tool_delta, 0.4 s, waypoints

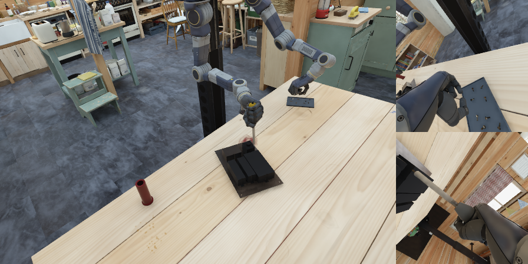R 128 581 752, -49 4 -87, 87 4 -49, 0, tips 36 65 102, 20 36 72, 5 34 71, -9 30 66, -21 29 65. L 483 748 1182, 2 100 -3, 98 -3 -18, 3, tips 18 -34 106, 18 -60 108, 6 -44 74, -10 -40 66, -21 -39 59. Base. Camera 1562, -7 62 78, 99 12 0

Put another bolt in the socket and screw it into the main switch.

R500485518508495502500t498505497i500506480m500510488r498513490l499510481 L504501502502502502501t500500501i500500501m500500500r500500500l500500501 B500500500
